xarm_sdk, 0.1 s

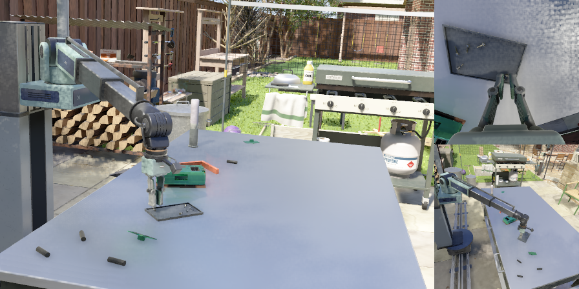R 682 -638 37, 1 -1 -100, -53 -85 0, 11. Base. Camera 1145 -2028 555, -20 95 -23, 98 21 5
arm.set_servo_cartesian([682.4, -637.6, 37.3, -179.8, -0.9, -32.3])
arm.set_gripper_position(101)
base.move(0.0, 0.0, 0.0)

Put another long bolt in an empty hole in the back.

arm.set_servo_cartesian([686.7, -640.4, 24.3, -179.8, -0.9, -32.2])
arm.set_gripper_position(106)
base.move(0.0, 0.2, 0.0)
